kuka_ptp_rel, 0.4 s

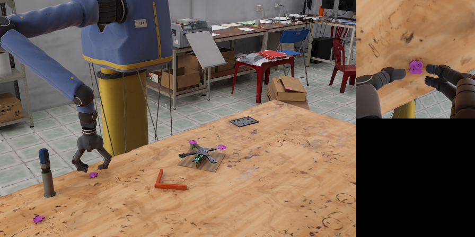R joints 86 80 -123 112 -56 -14 -116, 484 -581 30, -1 1 -100, -58 -81 0, 42, tips 0 -33 158, 15 31 161, -15 32 161. Torso joints 816. Base. Camera 1869 -1276 893, -70 60 -38, 65 76 0

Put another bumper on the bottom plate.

PTP_REL {A1 -2.31, A2 -1.37, A3 -0.39, A4 -1.60, A5 2.77, A6 -0.37, A7 -0.55}
GRIP(41.4)
